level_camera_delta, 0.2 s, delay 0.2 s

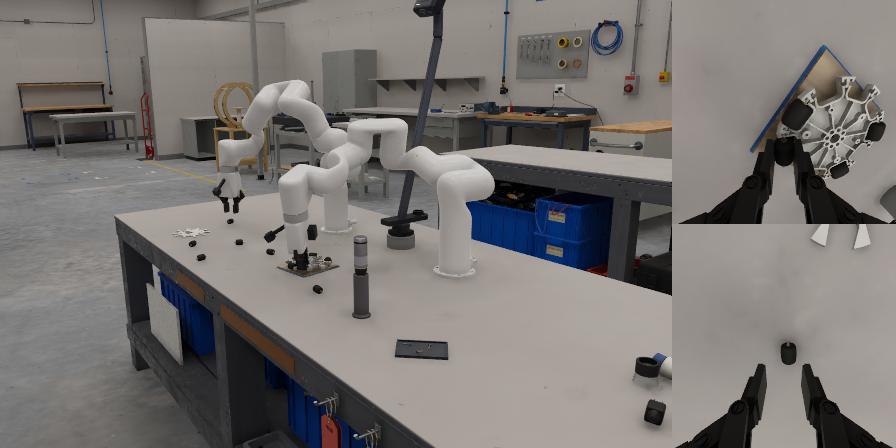R -454 512 2440, 0 100 0, -91 0 42, 38. L -117 538 1744, 7 96 26, 19 -27 94, 20. Camera 1344, -1 24 97, 100 2 0

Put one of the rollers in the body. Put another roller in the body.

R500500500500500500499 L498503501500500500480
